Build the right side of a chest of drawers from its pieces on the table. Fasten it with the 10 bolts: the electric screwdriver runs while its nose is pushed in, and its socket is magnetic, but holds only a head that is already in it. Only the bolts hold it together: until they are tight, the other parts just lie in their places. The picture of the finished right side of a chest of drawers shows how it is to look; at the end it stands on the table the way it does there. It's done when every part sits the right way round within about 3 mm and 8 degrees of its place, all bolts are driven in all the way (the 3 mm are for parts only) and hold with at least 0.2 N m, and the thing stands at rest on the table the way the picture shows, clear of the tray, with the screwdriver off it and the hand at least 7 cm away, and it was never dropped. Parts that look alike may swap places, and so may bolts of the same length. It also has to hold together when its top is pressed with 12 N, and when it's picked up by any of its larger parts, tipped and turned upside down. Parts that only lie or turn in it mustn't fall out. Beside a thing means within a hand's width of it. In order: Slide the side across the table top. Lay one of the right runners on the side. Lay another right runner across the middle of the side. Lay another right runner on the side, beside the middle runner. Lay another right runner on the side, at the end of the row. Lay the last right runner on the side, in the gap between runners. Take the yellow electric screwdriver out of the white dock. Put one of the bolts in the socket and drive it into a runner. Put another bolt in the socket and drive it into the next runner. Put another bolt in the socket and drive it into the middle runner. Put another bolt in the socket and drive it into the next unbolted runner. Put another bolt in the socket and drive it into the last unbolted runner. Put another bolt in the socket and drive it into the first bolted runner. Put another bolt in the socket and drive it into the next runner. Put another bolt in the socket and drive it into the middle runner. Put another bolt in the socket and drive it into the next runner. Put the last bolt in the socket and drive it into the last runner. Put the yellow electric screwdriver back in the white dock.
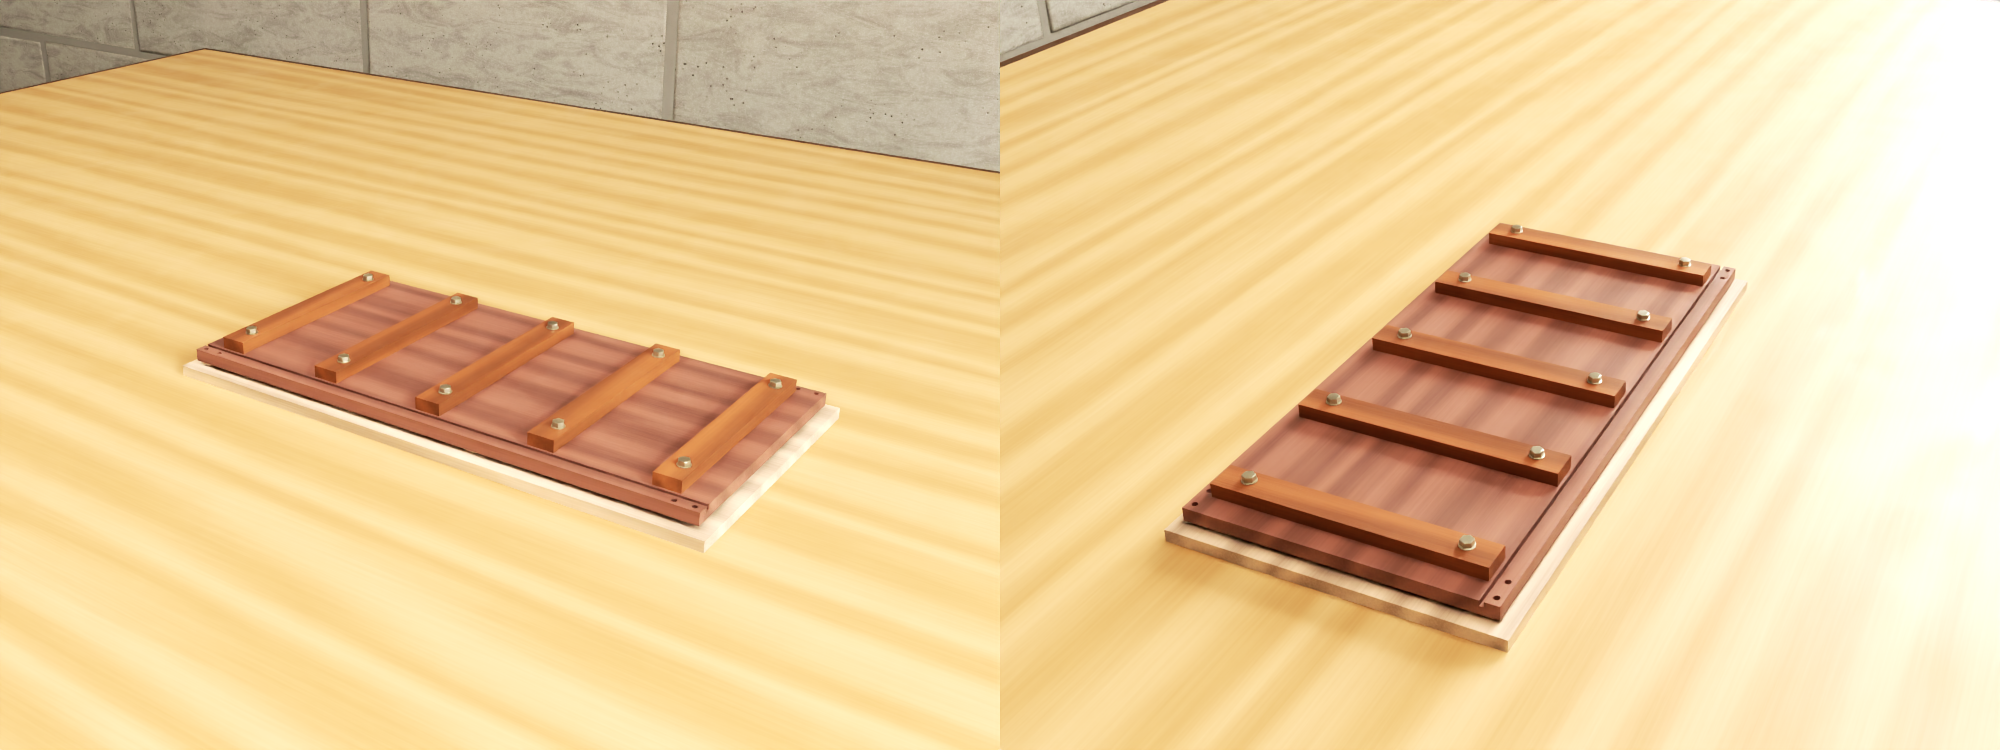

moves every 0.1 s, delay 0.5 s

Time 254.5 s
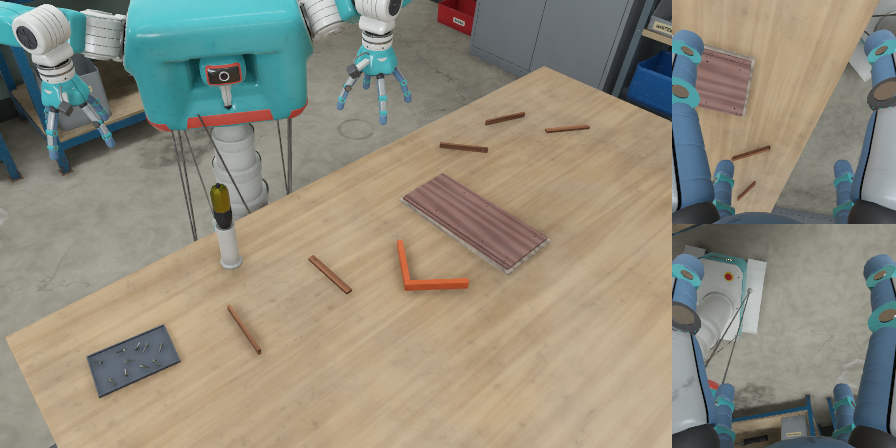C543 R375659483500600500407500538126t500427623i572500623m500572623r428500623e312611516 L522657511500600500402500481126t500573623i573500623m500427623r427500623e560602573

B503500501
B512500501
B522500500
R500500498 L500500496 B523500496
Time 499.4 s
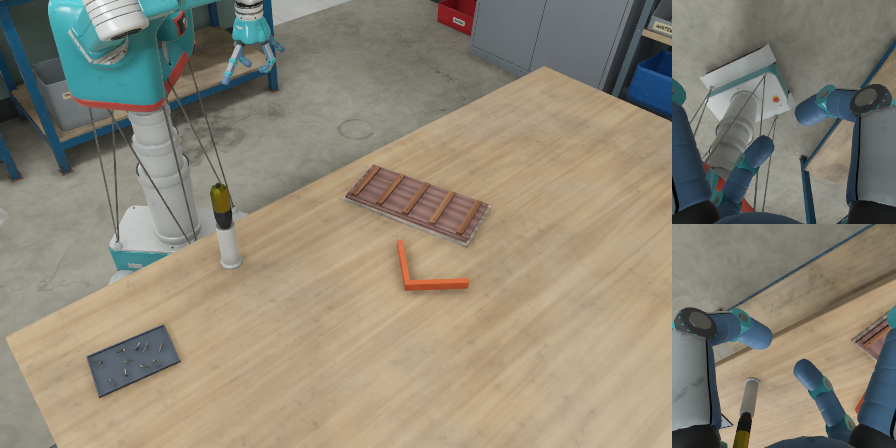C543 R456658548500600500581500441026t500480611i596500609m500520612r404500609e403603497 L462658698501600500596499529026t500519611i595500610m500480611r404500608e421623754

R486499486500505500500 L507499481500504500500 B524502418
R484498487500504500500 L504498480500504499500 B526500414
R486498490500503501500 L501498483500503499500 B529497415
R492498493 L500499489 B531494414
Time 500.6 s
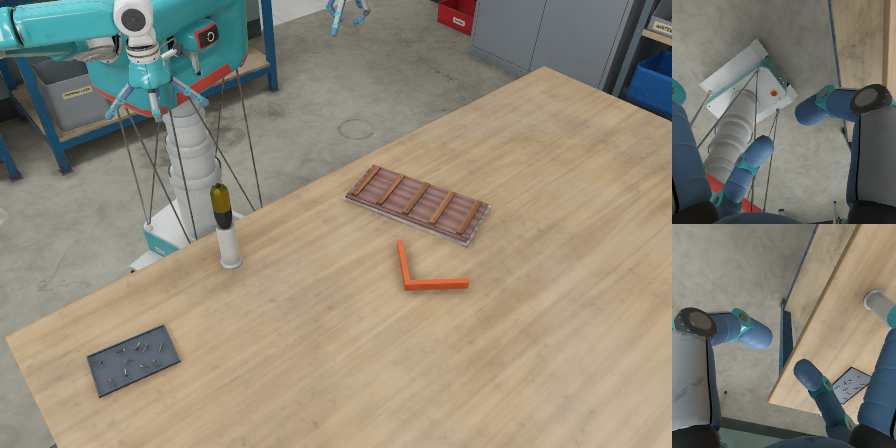C543 R408658497501600500522500402026t500480611i596500609m500520612r404500609e336610490 L511658607501600500591499458026t500519611i595500610m500480611r404500608e514625676

R498498497500499500500 L496498501 B529473443
R499498497 L496498501500499500500 B529471447
R500499496500498500500 L497499502500498500500 B528469451
R501499496 L498499504500498500500 B527467455
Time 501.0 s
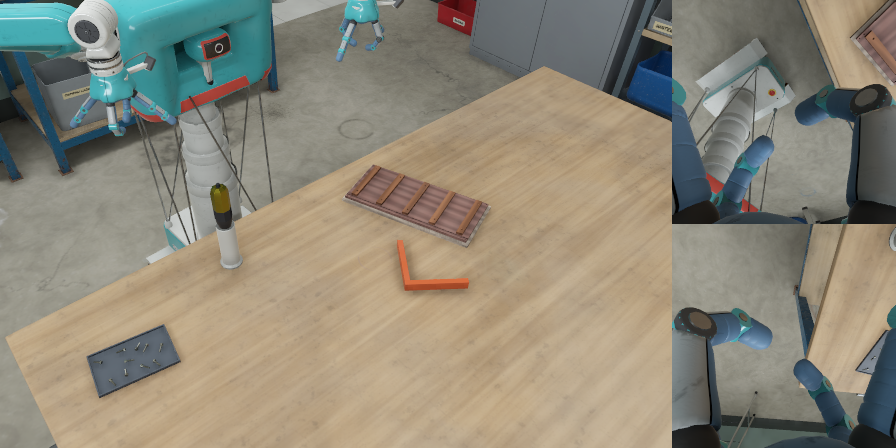C543 R394658485501600500502500400026t500480611i596500609m500520612r404500609e322609496 L518658571501600499581499441026t500519611i595500610m500480611r404500608e538624638

R502498497500498500500 L499498506500498500500 B526465460
R503498495500498500500 L500498506500498500500 B526463466
R505499494500498500500e506494496 L501499506500498500500 B525461471
R506499494500497500500 L503499507500498500500 B523460478
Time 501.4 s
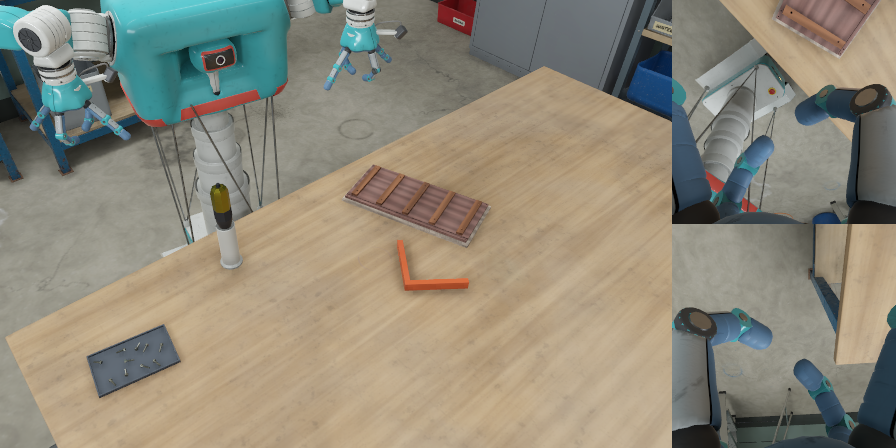C543 R375658478501600500480500402026t500480611i596500609m500520612r404500609e308610506 L514658535500600499566499425026t500519611i595500610m500480611r404500608e551624594

R508498494500497500500 L504498508500497500500 B520459485
R508499494500497500500 L505498509500497500500 B517458493
R509498494500497500500 L506498510500497500500 B514457500
R510497494499497500500 L507498512500496500500 B510456507
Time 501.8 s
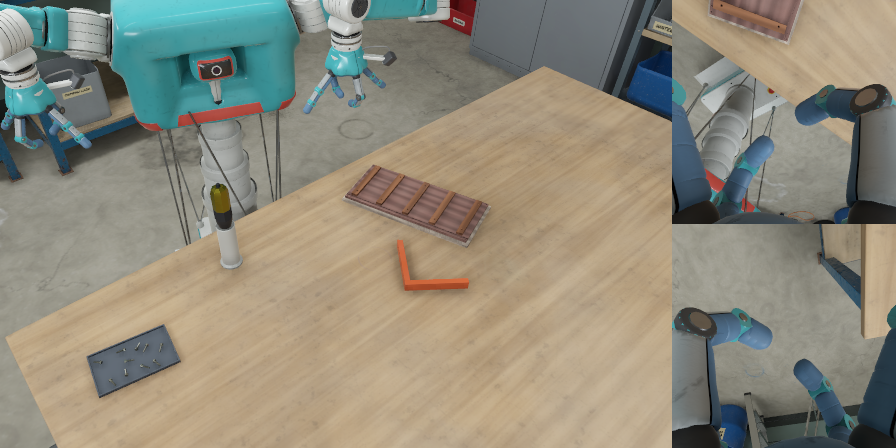C543 R360658476501600500465500406026t500480611i596500609m500520612r404500609e300609516 L507658510500600499553499415026t500519611i595500610m500480611r404500608e554624561

R511498494499497500500 L507498512500496500500
R510498495500497500500 L508498511499497500500
hold
R495499503500501500500 L497499497500501500500
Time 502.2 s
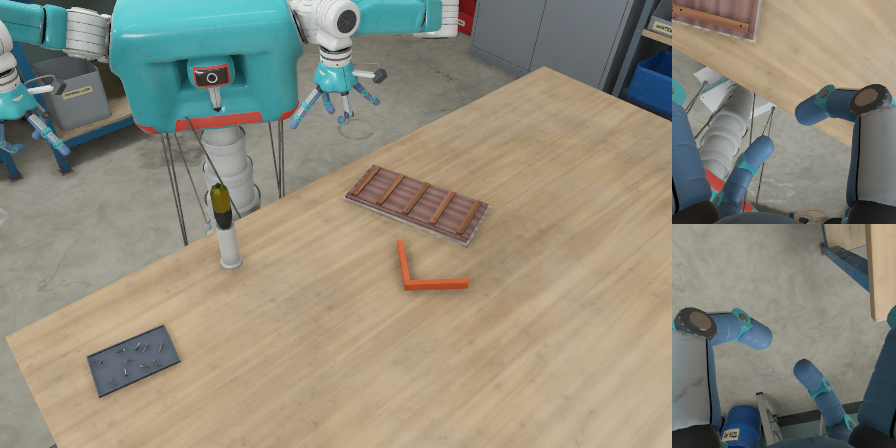C543 R354658472501600500459500409026t500480611i596500609m500520612r404500609e299607520 L502658496500600499547499412026t500519611i595500610m500480611r404500608e555624541

R489500506499502500500 L492498493501503500500
R492499506500502500500 L494498495
R497498504 L498499498
R499498502
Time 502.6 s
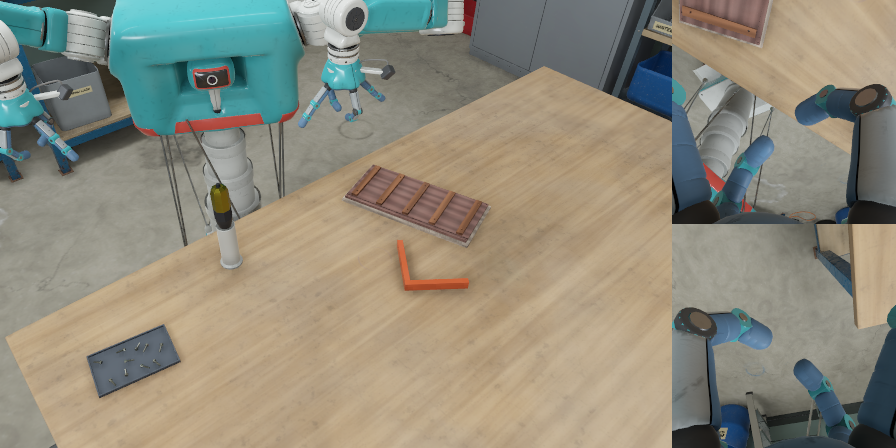C543 R360658466501600500464500407026t500480611i596500609m500520612r404500609e304606512 L507658500500600499553499415026t500519611i595500610m500480611r404500608e559623547

R500498501 L500498502
R501498500
R500499500 L500499500 B500500500
R499499501
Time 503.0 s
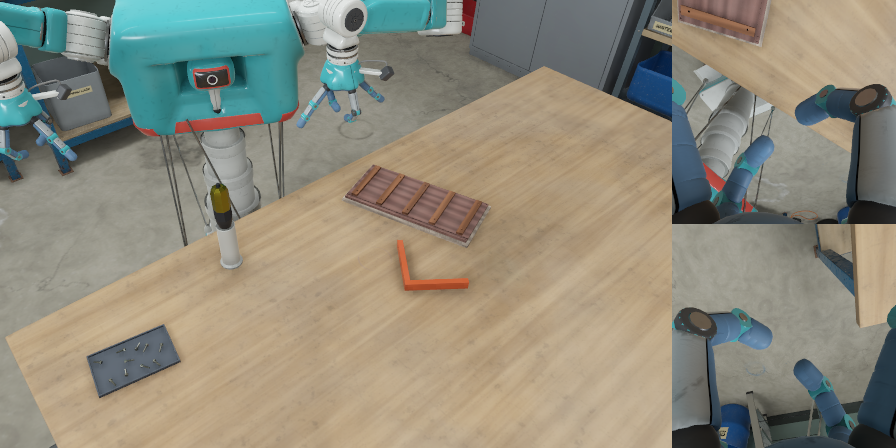C543 R358658468500600500463500407026t500480611i596500609m500520612r404500609e302607514 L505658498500600500551500414026t500519611i595500610m500480611r404500608e557623545

L498498502
R504498499500499500500 L503498504500499500500
hold
R501499501
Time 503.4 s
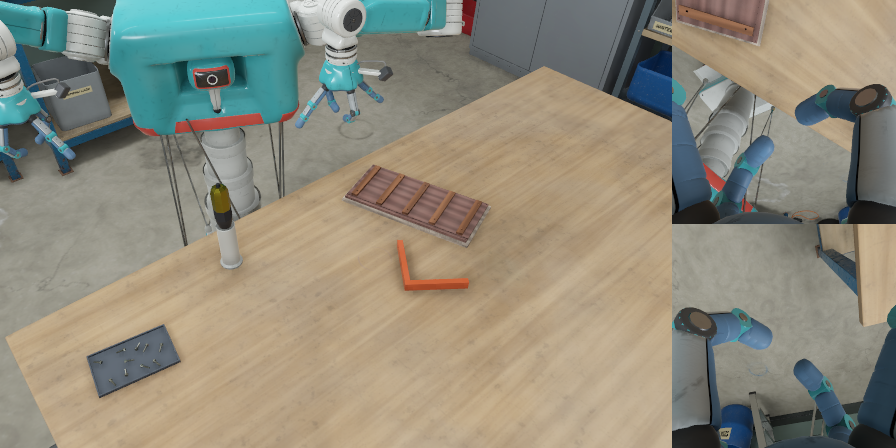C543 R357658468501600500462500408026t500480611i596500609m500520612r404500609e302607514 L505658498500600500551500414026t500519611i595500610m500480611r404500608e557623544

R497499503 L498498501
R497499502 L498499499
R498499502500501500500 L498499498500501500500
B506500500
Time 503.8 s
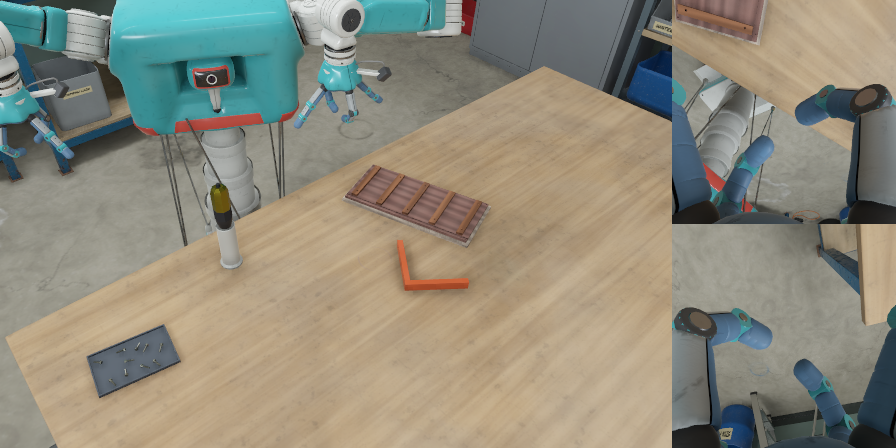C543 R357658468501600500462500408026t500480611i596500609m500520612r404500609e301607515 L505658498500600500551500414026t500519611i595500610m500480611r404500608e557623544

B514500500
B516500500
R501499498 L501500499 B509500502
R501497502 L501497504
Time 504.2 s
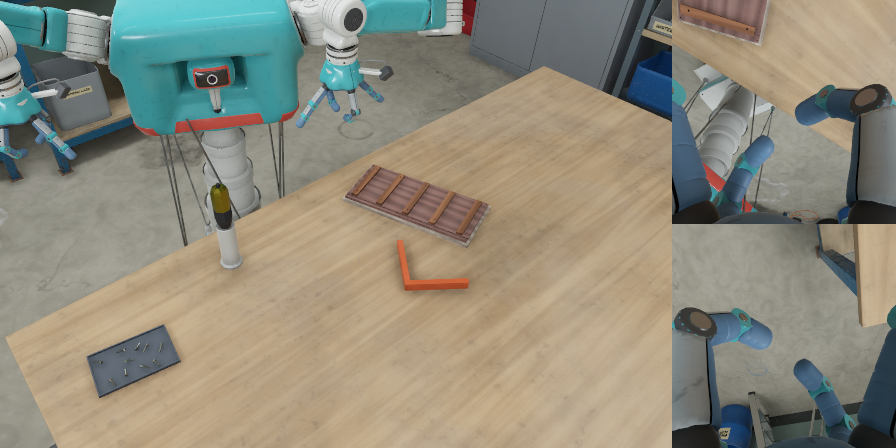C543 R357658468501600500462500407026t500480611i596500609m500520612r404500609e302607514 L505658498500600500551500414026t500519611i595500610m500480611r404500608e557623544

R500496505499499500500
R498499501 L499499500
R499501499500500500500
R499499501500501500500
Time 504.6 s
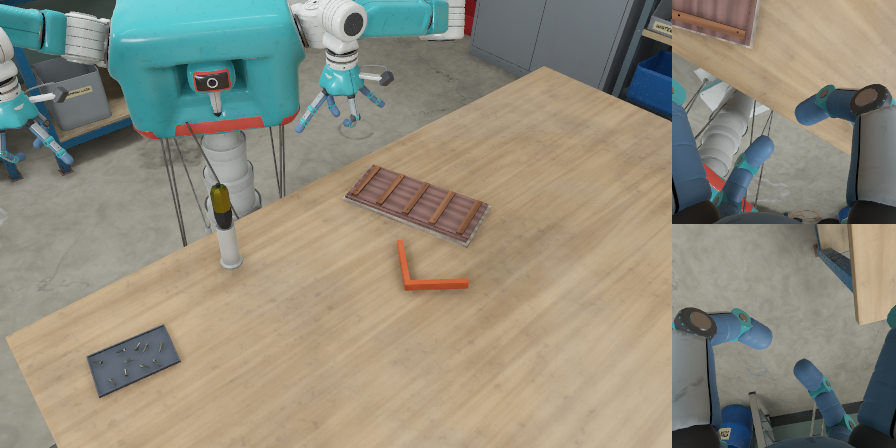C543 R357658465501600500461500408026t500480611i596500609m500520612r404500609e302607511 L505658493500600500550500413026t500519611i595500610m500480611r404500608e558624539

hold
hold
R500498500
L500498500
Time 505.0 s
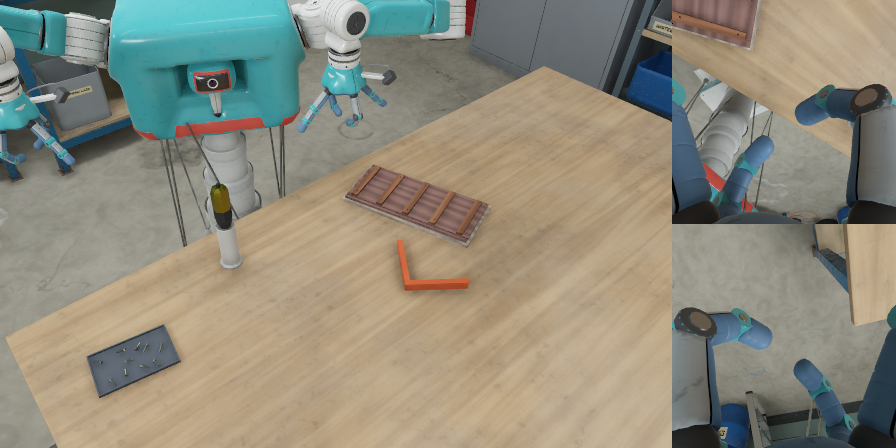C543 R358658463500600500463500407026t500480611i596500609m500520612r404500609e303607509 L506658493500600500551500414026t500519611i595500610m500480611r404500608e558624539

R500499501 L500498501 B500500500
R500499501
L500499501
hold
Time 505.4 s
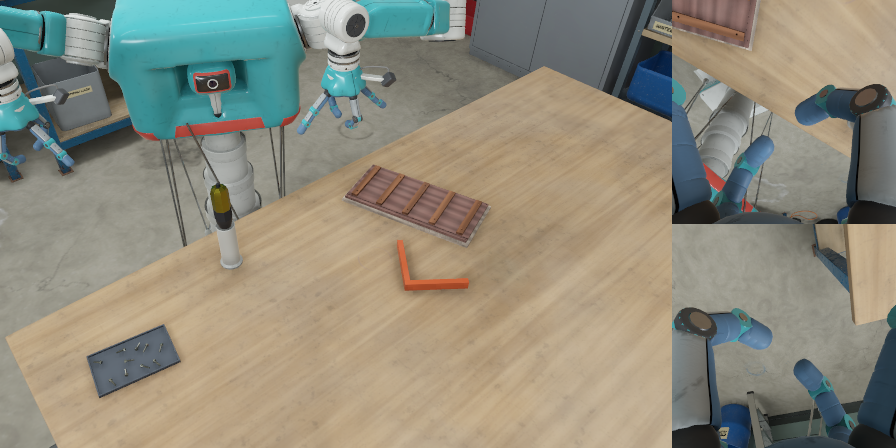C543 R358658463500600500462500408026t500480611i596500609m500520612r404500609e302607509 L506658493500600500551500414026t500519611i595500610m500480611r404500608e558624539

hold
hold
hold
hold
